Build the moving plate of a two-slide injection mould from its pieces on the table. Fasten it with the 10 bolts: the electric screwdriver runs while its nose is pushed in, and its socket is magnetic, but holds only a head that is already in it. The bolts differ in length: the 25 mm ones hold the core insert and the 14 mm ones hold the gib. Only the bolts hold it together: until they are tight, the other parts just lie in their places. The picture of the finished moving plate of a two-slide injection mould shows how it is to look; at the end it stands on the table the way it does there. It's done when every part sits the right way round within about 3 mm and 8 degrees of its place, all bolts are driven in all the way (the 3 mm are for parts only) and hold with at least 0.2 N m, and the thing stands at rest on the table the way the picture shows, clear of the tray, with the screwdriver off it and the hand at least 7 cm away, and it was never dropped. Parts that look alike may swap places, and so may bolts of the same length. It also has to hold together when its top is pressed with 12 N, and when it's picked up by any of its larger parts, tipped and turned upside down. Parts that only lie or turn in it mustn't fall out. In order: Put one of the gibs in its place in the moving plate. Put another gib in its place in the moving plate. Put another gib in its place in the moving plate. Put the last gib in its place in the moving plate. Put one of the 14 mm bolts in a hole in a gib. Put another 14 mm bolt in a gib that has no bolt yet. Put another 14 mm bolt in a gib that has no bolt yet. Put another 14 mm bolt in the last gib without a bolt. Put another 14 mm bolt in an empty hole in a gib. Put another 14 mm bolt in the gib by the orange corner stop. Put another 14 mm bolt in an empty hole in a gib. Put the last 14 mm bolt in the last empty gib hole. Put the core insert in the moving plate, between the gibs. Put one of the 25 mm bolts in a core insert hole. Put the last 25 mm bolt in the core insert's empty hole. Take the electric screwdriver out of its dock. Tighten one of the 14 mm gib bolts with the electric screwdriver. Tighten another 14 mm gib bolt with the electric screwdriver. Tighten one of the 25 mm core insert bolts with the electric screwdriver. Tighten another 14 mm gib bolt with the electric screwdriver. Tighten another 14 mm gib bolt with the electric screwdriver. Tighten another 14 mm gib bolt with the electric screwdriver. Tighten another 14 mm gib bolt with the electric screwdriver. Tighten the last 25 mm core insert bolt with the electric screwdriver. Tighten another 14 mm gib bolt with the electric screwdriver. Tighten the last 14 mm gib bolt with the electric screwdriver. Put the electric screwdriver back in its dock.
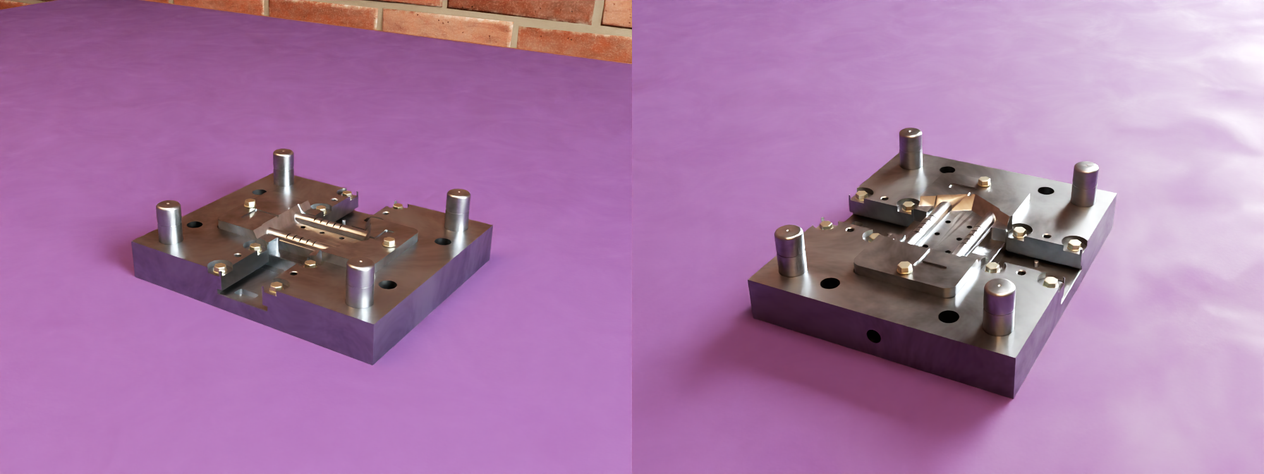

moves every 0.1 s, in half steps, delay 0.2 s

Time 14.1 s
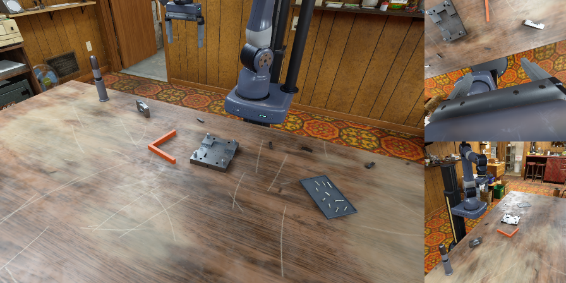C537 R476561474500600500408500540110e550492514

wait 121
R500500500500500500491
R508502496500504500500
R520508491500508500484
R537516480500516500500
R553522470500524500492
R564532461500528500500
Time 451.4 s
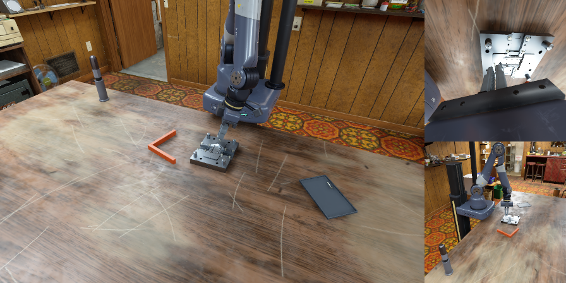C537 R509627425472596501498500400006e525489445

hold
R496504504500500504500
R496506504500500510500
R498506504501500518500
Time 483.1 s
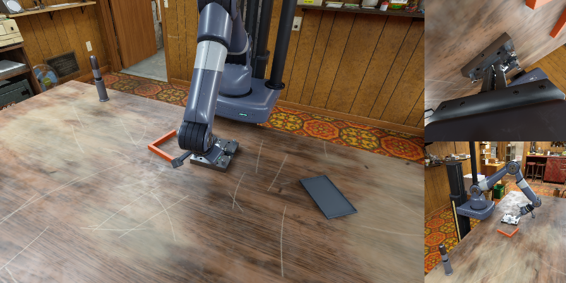C537 R500629404515576564421471553006e504518417

R500504500
R500506500
R500508502
R500508502
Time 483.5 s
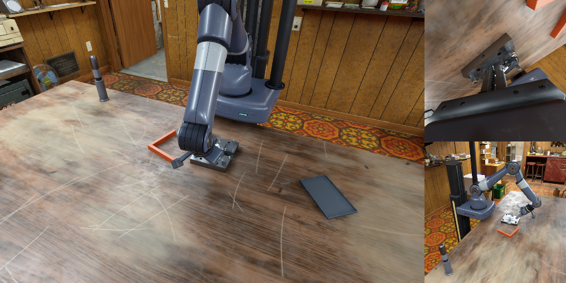C537 R500629403515576564421471553006e504518417

R500506502500500500514
R500502502500500500507
hold
hold
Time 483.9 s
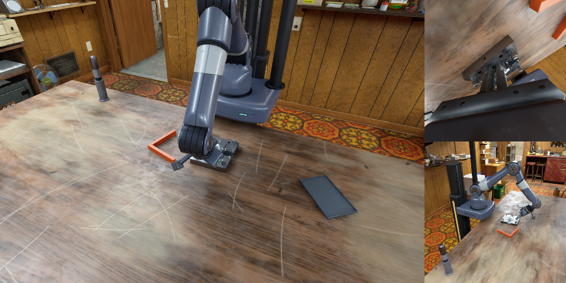C537 R500631403515576564421470553013e504520416

hold
hold
R498496502
R498494502
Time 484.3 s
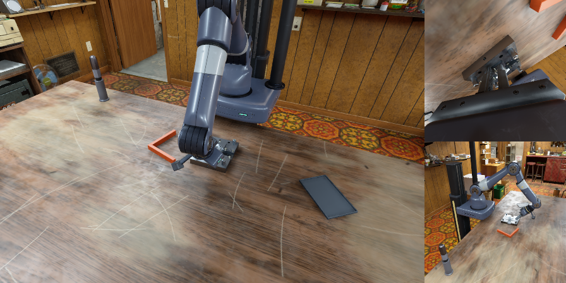C537 R500631403515576564421470553013e504520416

R498490504500500500505
R498480506
R489470513498502500500
R475460523496504502500
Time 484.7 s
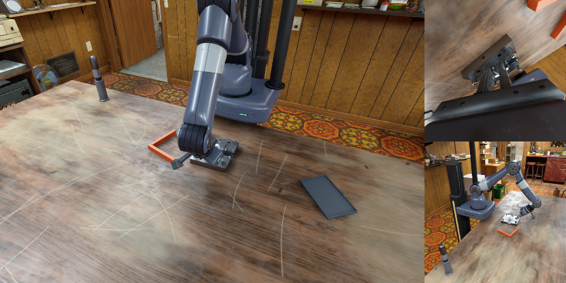C537 R499630404515575564421470553018e504519416

R458454538494506504503
R442454553492508506500
R431454565490510506503
R427454569490512506500
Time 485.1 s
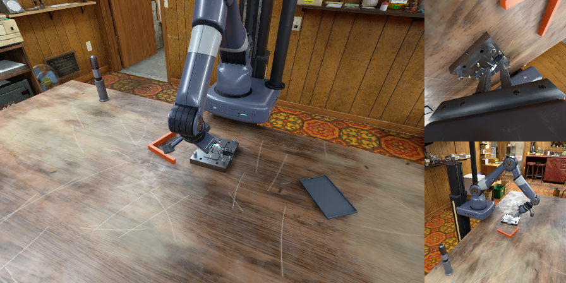C537 R492621410515578561423471557021e501511423

R427458567492512506504
R427462565492510506500
R429462565490510506503
R431460565490510508500
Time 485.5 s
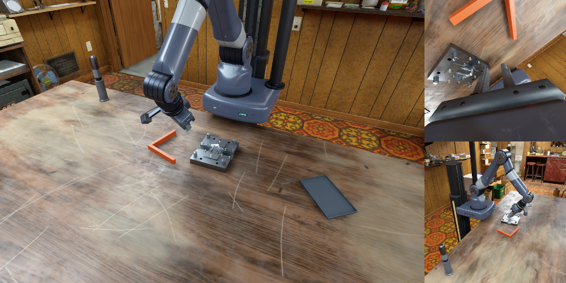C537 R476612424517583553430472566028e494499438

R429462565490510508503
R429468565490512506500
R427468565492512506503
R427466567492510508500
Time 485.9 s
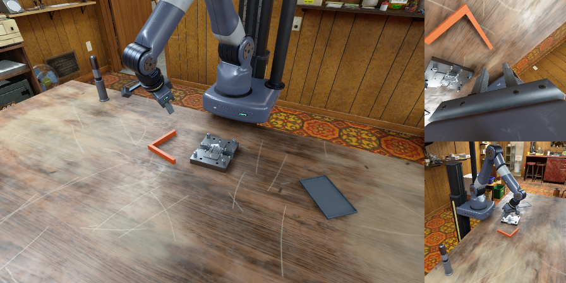C537 R461604438516588545437474573034e491492453

R425464568490510508504
R423468568490512508500
R423472566490512508503
R427472565492510506500
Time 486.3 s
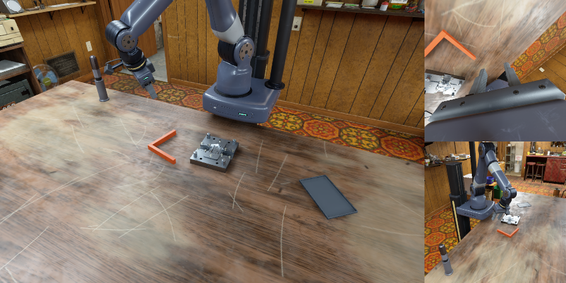C537 R444596452516592537445477581041e488488465

R427472567492510506503
R429474565490512508500
R427476565490512508504
R427474567490510508500
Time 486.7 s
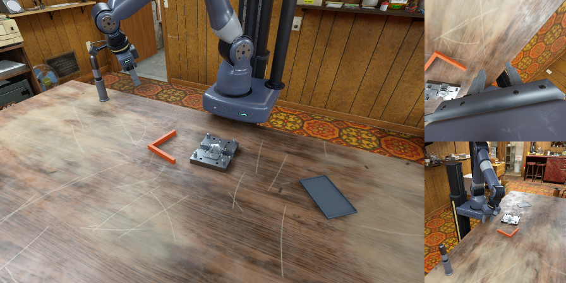C537 R428591466514595529454481587047e484487474

R425476570490510508503
R423478572490512508500
R423480570490512506500
R421482570490512508500
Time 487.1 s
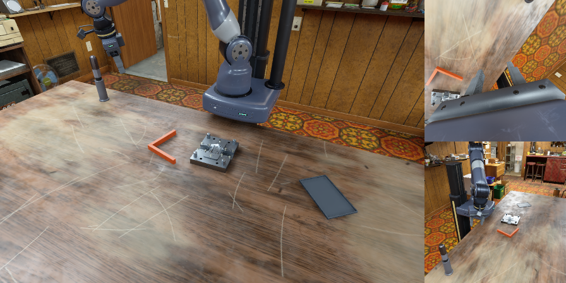C537 R411585481511597520462486592054e479488482

R423484568490512508500
R425484568492512508500
R423484570490512508500
R423486570490512508500
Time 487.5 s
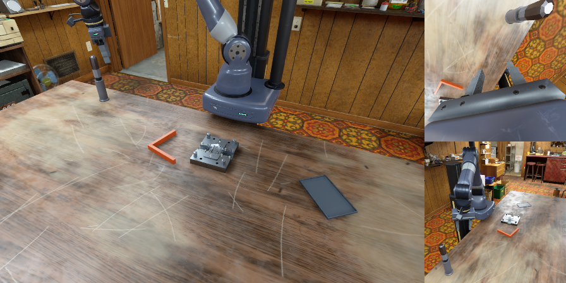C537 R393582496507599511472491596054e470494489

R427490567490510506500
R433498559492510506500
R444506549494508506500
R463512532496506506500
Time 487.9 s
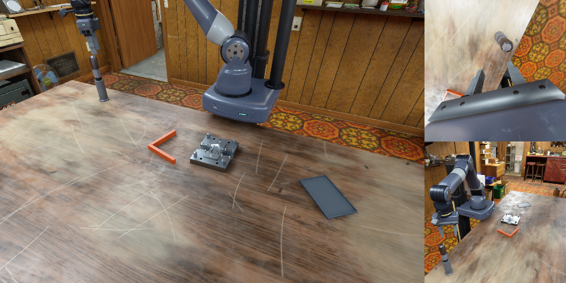C537 R377579511503600503480498598054e459504498

R481512519
R494510508
R500508500
hold
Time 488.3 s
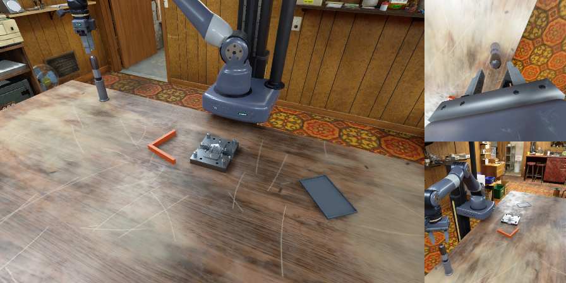C537 R369582517500600500484500599054e452512503

hold
R502498500498500500500
hold
hold
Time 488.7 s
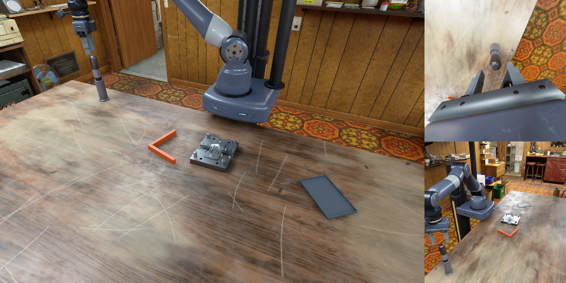C537 R369583517500600500484500599054e452513503

hold
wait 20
R502504498
R504512500
R504524500
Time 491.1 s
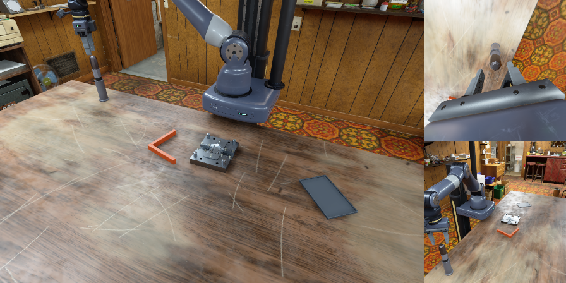C537 R369583517500600500484500599054e452513503

R504536502
R504546500
R502550500
R500552500500502502500
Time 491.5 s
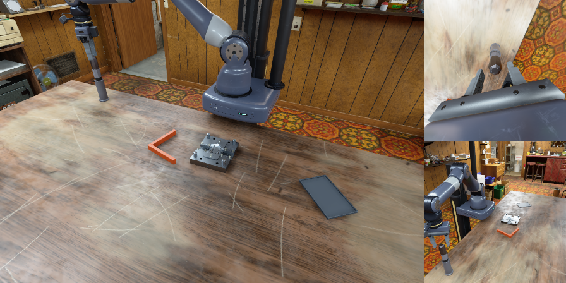C537 R370589517500600500484500599054e451514503

R502550498
R502544498
R502536498
R502524500
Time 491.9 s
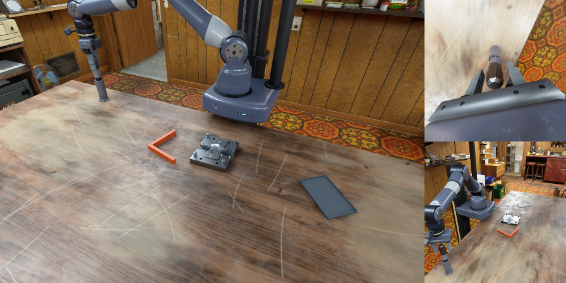C537 R370601517500600500485500599054e449516504

R500512500
R502506500
hold
hold
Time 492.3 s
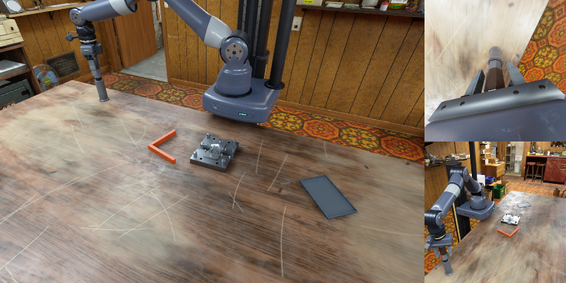C537 R369606517500600500485500599054e448518504

R502498500502500500460
R502498500502500500460
R502498498500500500460
R502498500500500500460
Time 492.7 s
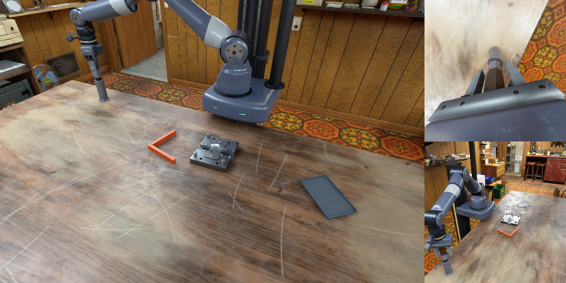C537 R369606517500600500485499599048e448518504

R500498500500500500465
hold
hold
hold
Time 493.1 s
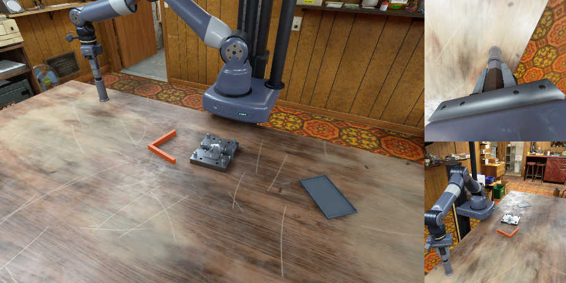C537 R369606517500600500485500599029e448518504

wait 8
R502496498
R502488498
R502472498
R502456498
R500440498
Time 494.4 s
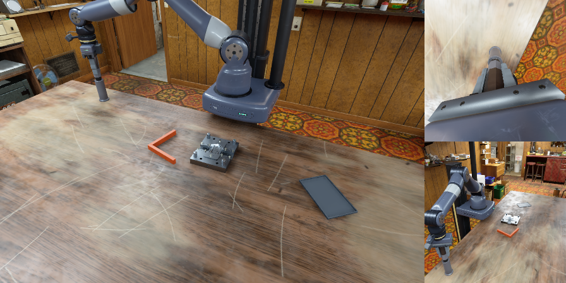C537 R369605517500600500485500599029e448518504

R500430500
R502426500
R508424496
R517434487
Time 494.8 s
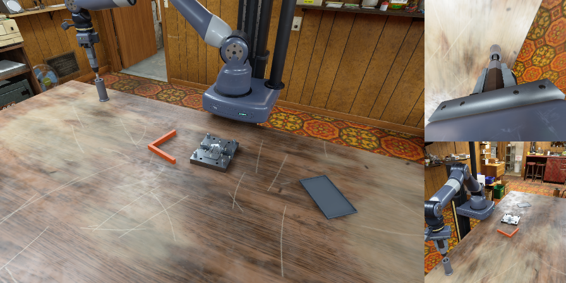C537 R369592517500600500485500599029e450515503

R531446477
R546464466
R560480455
R564492451
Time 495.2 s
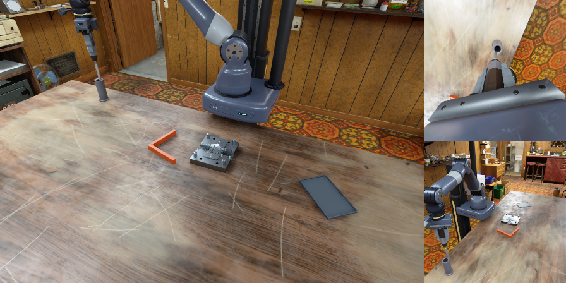C537 R374579513499600501485499599029e456508501

R566498451
R564504453
R562506451
R564506451
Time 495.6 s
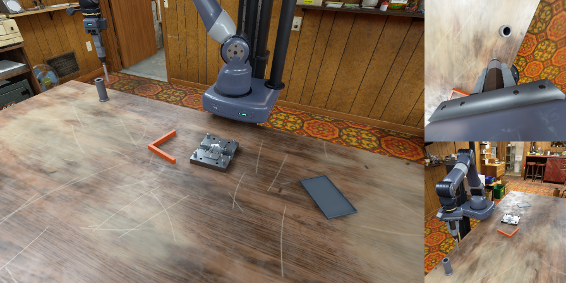C537 R388578503499600501485499599029e467496496

R564506451
R562508453
R560508453
R558506455
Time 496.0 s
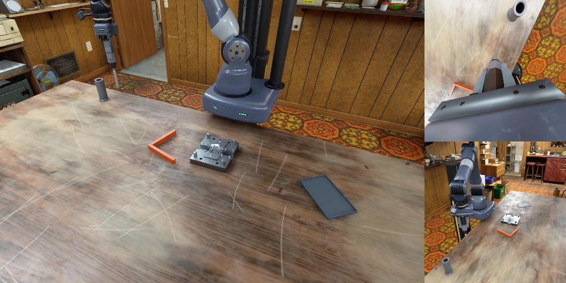C537 R401581493499600501485499599029e478489492

R558506455
R560506455
R560508455
R560508455
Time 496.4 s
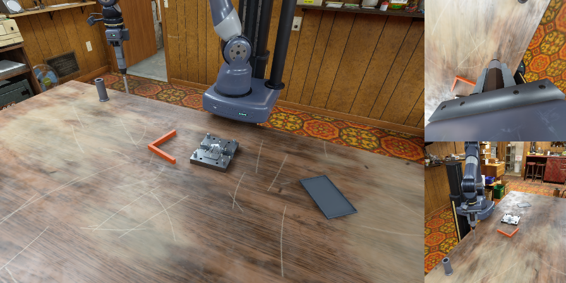C537 R414583483499600501485499599029e487484489

R560508453
R560508455
R560508457
R560506455
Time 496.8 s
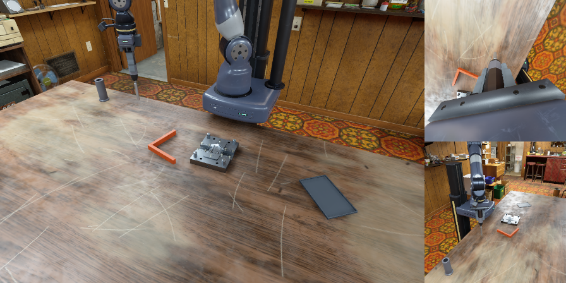C537 R427585473499600501485499599029e496481486

R560508453
R560510455
R562510455
R560510453
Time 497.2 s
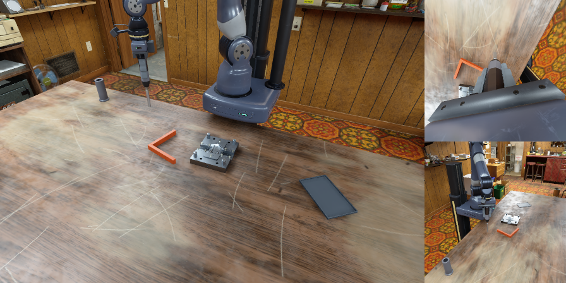C537 R441587463499600501485499599029e504479485

R560510453
R560510455
R560510457
R558508457
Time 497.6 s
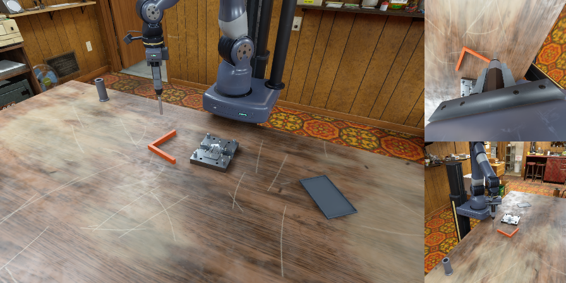C537 R454590453499600501485499599029e511478484

R558506455
R560508453
R560510451
R560510453
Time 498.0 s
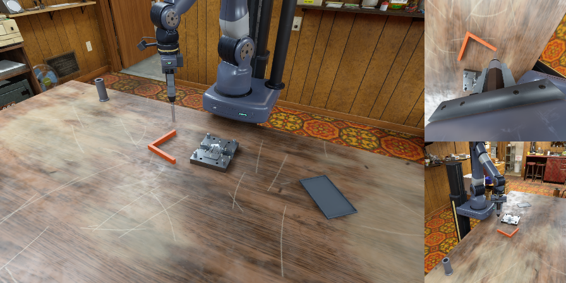C537 R467592444499600501485499599029e515477484

R558510455
R558508455
R558508457
R552508462
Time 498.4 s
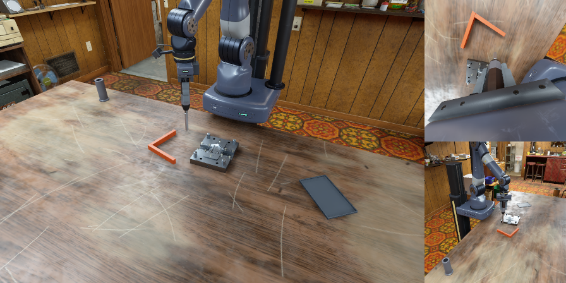C537 R480595434499600501485499599029e517477482

R542506466
R529504475
R517502485
R508500494
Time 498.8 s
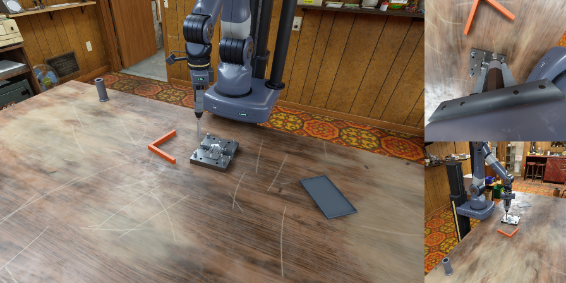C537 R491597426499600501485499599029e517478479

hold
hold
hold
hold
hold
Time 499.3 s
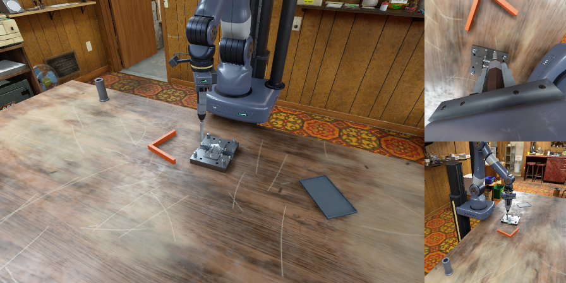C537 R493597424499600501485499599029e517478477

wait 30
R500500500
R500504500
R500510500
R500514502
R502514502
R502512500
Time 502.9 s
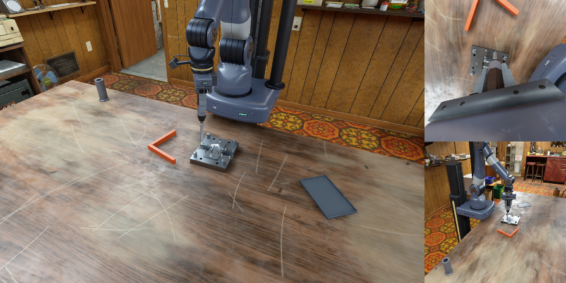C537 R493599424499600501485499599029e517478476

R500508500
R500510500
R500512500
R500512502
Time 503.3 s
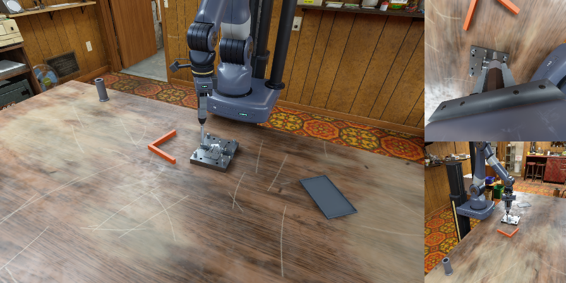C537 R493601424499600501485499599029e516478474

R500512502
hold
R500508500
hold
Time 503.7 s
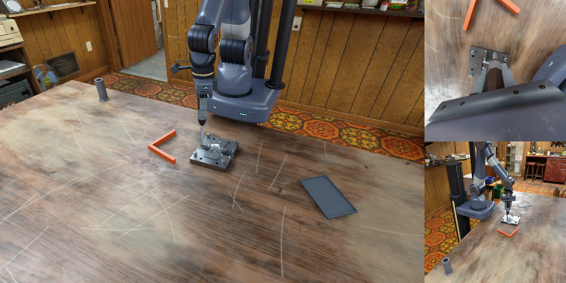C537 R493602424499600501485499599029e516479473

hold
R500508500
hold
hold
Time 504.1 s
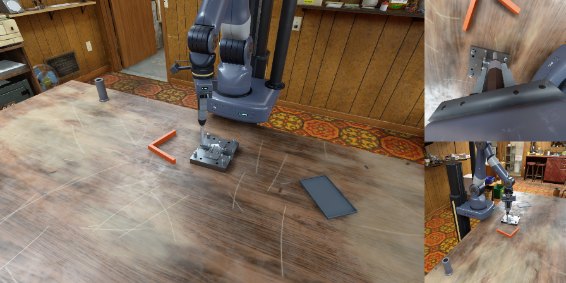C537 R493603424499600501485499599029e515479473

hold
hold
hold
R500508502
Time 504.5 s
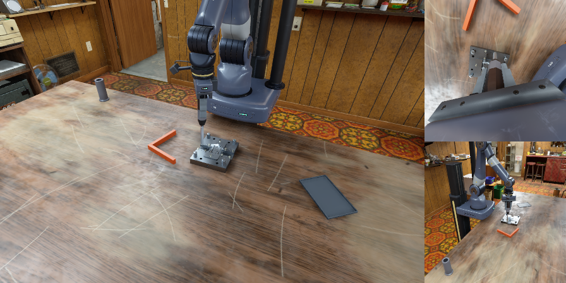C537 R493603424499600501485499599029e515479472

hold
R500508500
hold
hold
